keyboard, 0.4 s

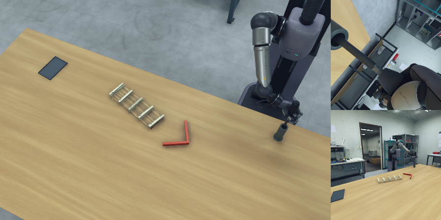R 567 1339 769, 28 36 -89, 94 8 33, 0, tips 12 41 100, 19 37 103, 4 31 98, -9 34 65. Base. Camera 1552, -1 85 53, 100 1 0

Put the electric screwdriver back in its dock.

> f13 s1
